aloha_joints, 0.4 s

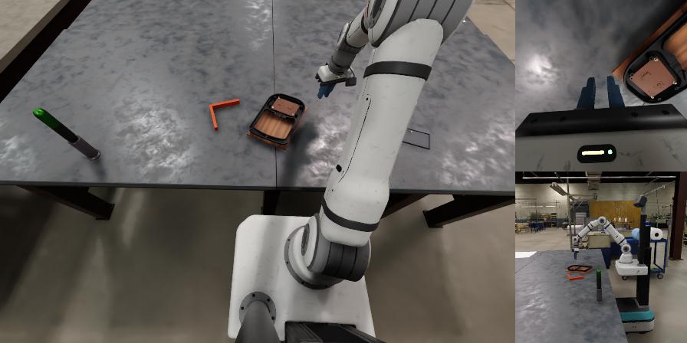R joints 10 35 94 9 46 -38, 647 -79 95, 10 9 -99, -38 93 5, 18. Torso joints 405. Base. Camera -12 153 658, 48 2 -88, 4 -100 0
[0.175, 0.614, 1.638, 0.148, 0.808, -0.656, 0.17, 0.405, 0.000, 0.000, 0.000]

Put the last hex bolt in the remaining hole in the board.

[0.335, 0.622, 1.626, 0.102, 0.850, -0.508, 0.17, 0.405, 0.000, 0.000, 0.000]
